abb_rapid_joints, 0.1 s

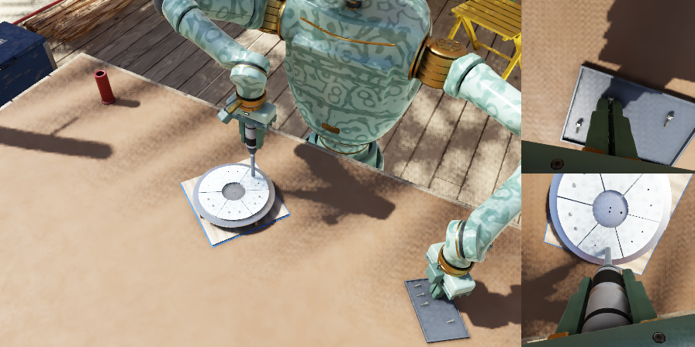R joints 132 29 -108 113 138 -92 104, 460 -96 178, 0 1 -100, 1 -100 -1, 33. L joints 111 65 -115 90 -112 84 133, 528 436 17, 0 0 -100, 72 69 0, 3. Torso joints 199. Base. Camera 1157 340 976, -57 -34 -75, -51 86 0
T_ROB_R: MoveAbsJ [132.2,28.9,-108.4,112.6,138.2,-92.2,104.3], vmax, fine, tool0;
T_ROB_R: g_MoveTo 32.6;
T_ROB_L: MoveAbsJ [111.1,65.5,-115.1,89.7,-111.5,83.6,133.0], vmax, fine, tool0;
T_ROB_L: g_MoveTo 2.6;
Set_torso [199.1];
Set_base [0.0,0.0,0.0];

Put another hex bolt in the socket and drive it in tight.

T_ROB_R: MoveAbsJ [131.6,28.9,-108.7,113.0,137.1,-91.6,104.4], vmax, fine, tool0;
T_ROB_R: g_MoveTo 22.6;
T_ROB_L: MoveAbsJ [112.7,66.1,-114.8,90.5,-111.6,85.4,131.3], vmax, fine, tool0;
T_ROB_L: g_MoveTo 5.8;
